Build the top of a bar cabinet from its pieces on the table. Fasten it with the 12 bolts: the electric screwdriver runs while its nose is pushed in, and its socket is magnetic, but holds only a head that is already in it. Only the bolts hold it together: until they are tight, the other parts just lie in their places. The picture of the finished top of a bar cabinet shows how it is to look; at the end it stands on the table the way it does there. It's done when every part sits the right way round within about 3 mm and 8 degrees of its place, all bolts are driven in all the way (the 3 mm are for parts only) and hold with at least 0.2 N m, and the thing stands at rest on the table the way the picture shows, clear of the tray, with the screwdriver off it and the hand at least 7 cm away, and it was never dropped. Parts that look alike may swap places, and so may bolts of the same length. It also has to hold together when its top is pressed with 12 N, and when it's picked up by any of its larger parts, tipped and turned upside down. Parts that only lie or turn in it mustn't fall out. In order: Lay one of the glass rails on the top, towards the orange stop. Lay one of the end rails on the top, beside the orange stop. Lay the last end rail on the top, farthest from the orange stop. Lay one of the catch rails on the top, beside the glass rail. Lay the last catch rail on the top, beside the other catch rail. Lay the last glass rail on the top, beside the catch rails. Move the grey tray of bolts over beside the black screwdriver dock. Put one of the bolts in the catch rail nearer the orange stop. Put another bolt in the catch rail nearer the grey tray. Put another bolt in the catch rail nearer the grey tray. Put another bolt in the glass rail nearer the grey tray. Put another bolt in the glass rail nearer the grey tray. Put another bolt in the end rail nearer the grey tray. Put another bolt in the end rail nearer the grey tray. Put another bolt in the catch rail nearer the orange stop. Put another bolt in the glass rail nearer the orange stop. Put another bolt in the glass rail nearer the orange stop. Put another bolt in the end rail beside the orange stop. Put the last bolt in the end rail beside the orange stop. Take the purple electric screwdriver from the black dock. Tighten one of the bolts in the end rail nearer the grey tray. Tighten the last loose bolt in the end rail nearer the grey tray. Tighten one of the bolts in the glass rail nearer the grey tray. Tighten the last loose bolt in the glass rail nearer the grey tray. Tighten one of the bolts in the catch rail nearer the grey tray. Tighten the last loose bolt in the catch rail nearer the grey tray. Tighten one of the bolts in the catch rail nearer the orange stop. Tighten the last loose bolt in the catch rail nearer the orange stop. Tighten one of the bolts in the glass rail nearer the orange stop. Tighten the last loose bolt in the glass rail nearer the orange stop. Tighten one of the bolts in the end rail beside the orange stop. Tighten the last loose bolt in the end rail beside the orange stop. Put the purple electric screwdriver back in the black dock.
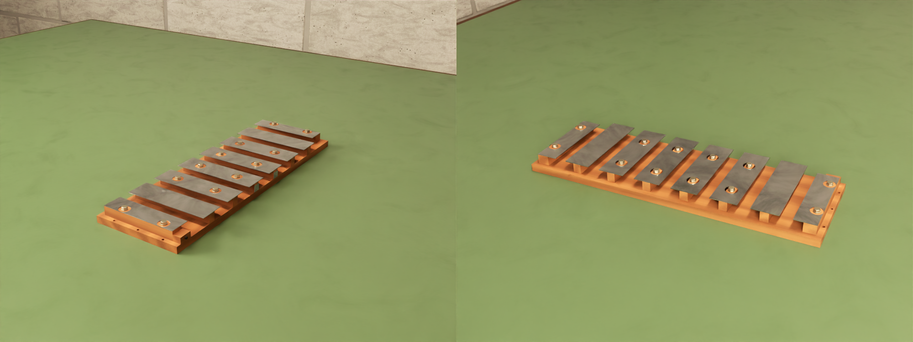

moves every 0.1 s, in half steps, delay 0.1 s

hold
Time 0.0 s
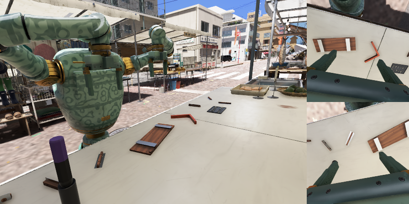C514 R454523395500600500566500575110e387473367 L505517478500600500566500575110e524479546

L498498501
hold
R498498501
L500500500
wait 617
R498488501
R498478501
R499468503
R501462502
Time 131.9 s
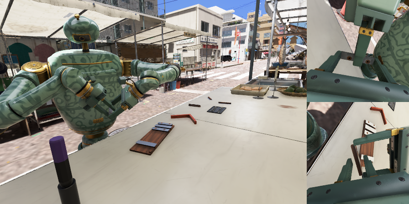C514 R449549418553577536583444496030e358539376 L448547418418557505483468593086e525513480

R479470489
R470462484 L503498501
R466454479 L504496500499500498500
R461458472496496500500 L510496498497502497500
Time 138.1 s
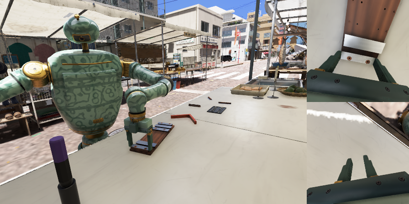C514 R377567339512598483494518598030e313534387 L479586403501600500590499456086e513529467

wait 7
L501510502
L501506502
L501500502
L499496503
L499492503
L498492501
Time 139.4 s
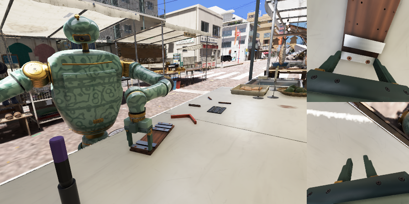C514 R377568339512598483494518598030e313534387 L479586403501600500590499456086e513528467

hold
hold
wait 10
L501500502
L503500501
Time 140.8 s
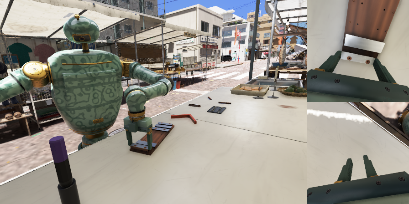C514 R377568339512598483494518598030e313534387 L479585403501600500590499456086e513528467

hold
L502502499
hold
L501500502
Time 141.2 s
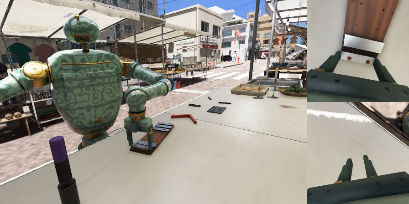C514 R377568339512598483494518598030e313534387 L479585403501600500590499456086e513529467

L501502502e499510503
L501504502
L500506500
L500506500
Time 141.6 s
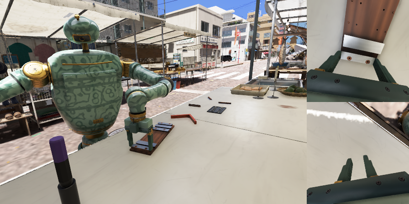C514 R377568339512598483494518598030e313534387 L479586403501600500590499456086e513530467

L500508500
L500508500
hold
hold
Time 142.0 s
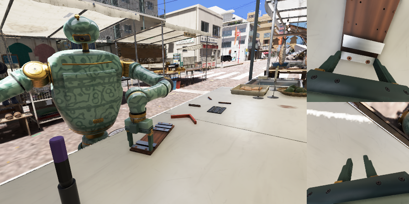C514 R377567339512598483494518598030e313534387 L480586403501600500590499456086e512530467

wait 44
L500502500
L500500500500500500514
L500498500500500500509
hold
hold
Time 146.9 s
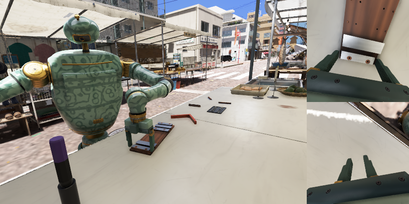C514 R377568339512598483494518598030e313534387 L480586403501600500590499456095e513530467

L501498502
L501494502
L500484500
L500472500
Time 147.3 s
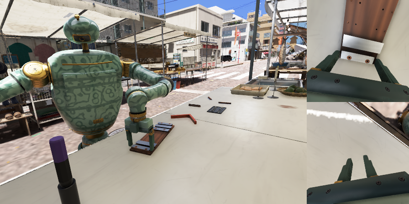C514 R377567339512598483494518598030e313534387 L480585403501600500590499456095e513529467

L499464503
L499462503
L500464500
L500474500
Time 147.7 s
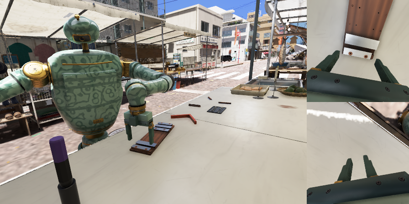C514 R377567339512598483494518598030e313534387 L480577403501600500590499456095e514524466

L501484502
hold
hold
L498500501
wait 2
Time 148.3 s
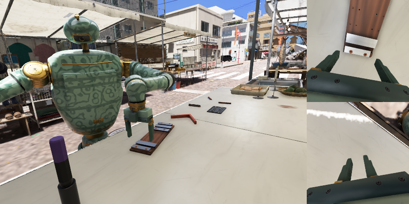C514 R377568339512598483494518598030e313534387 L480575403501600500590499456095e515522466

B500501500
B499506502
B498514505
B497523508
B496531511
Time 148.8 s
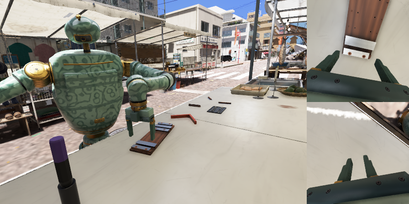C514 R380568341512598483493518598030e316534388 L482575406501600501590499457095e517522469

B495537514
B494544516
B492550518
B492554520
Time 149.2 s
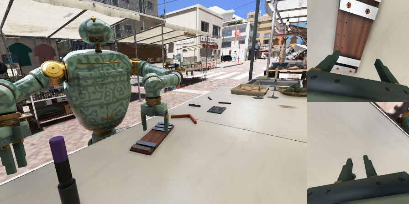C514 R402568354513598484488518598030e339534399 L501575423501600501592499461095e535522492

B492558522
B491561522
B490564523
B490564523
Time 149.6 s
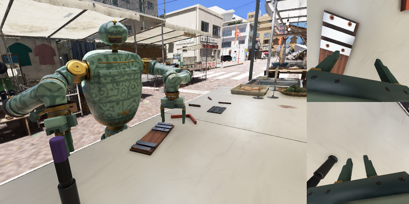C514 R428568370514598484482518597030e359534411 L523575446501600501594499467095e550522513

B491563523
B491560522
B491557521
B492554520
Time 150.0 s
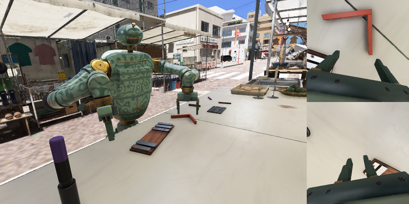C514 R461568396515598485475518595030e391534432 L549575478501600500597499474095e573523551

B493549518
B494542515
B495536513
B496529510
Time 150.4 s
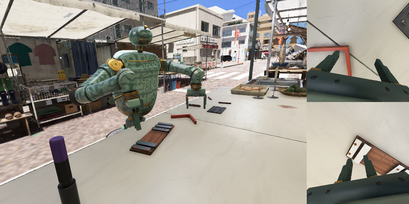C514 R481568414515598486470518594030e409534446 L565575501501600500598499479095e585523573

B498521507
B499512505
hold
hold
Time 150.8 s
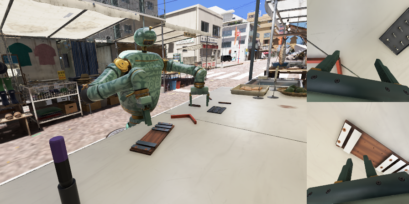C514 R489567421516598486468518593030e414534450 L571575510501600500598499481095e588523580

hold
hold
hold
hold
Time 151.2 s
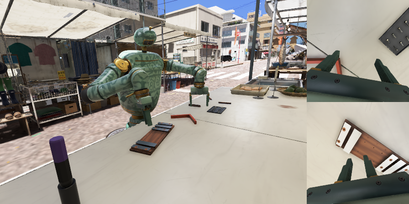C514 R489568421516598486468518593030e415534450 L571575510501600501598499481095e588522580

hold
hold
hold
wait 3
L505498507500496500500
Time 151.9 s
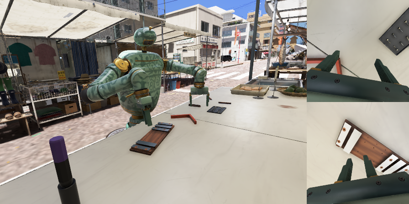C514 R489568421516598486468518593030e414534450 L571575510501600501598499481095e588522580

L514496514500492500485
L529492525500486500500
L543490537500478500475
L553488548500472500500
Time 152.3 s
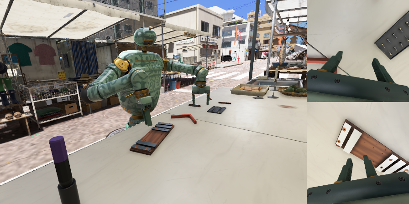C514 R489568421516598486468518593030e414534450 L577574515501600501600499492066e591521586

L562488555500468500485
L568492557500466500500
L569494561500464500485
L570498563500464500500
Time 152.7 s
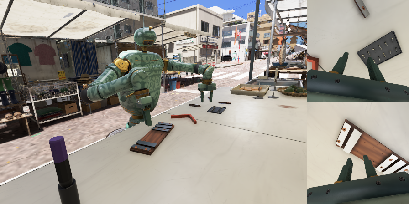C514 R489568421516598486468518593030e414534450 L590572526501600500599499515038e594519596

L569502561500464500493
L568506559500464500500
L568504557500464500500
L568506557500466500500
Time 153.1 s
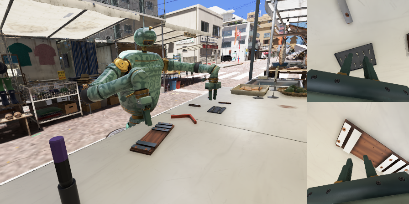C514 R489568421516598486468518593030e414534450 L606573539500600500591500542029e595517609

L568510559500466500500
L568512559502464499500
L570514558501464497500
L568516559499466498500
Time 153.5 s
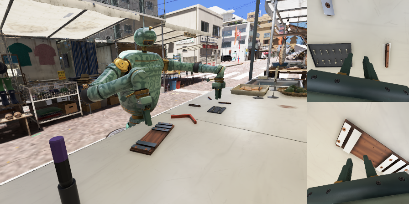C514 R489568421516598486468518593030e414534450 L623576553500600501574499567029e595517620

L568518559500466500500
L564520554500468500500
L554520545499472498500
L539516534499480498500
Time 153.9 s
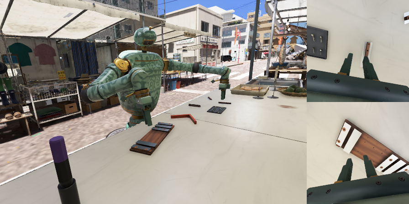C514 R489568421516598486468518593030e414534450 L637580565500600500555500583029e594518623

L526510522500488500500
L513504512500492500500
hold
L500498500501500497500
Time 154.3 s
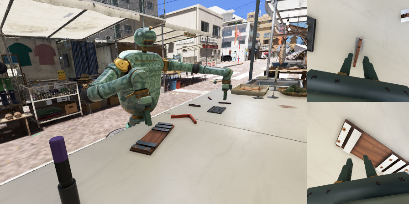C514 R489568421516598486468518593030e414534450 L641582568499600500549500587029e594519623

hold
hold
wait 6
L498500501
L498504501
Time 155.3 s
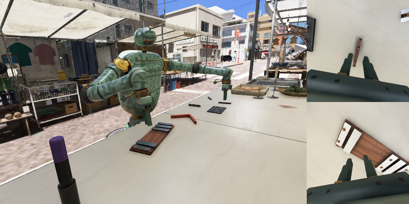C514 R489568421516598486468518593030e414534450 L641582568500600501550499587029e594519623

L500510500
L499516498
L497522499
L496524501
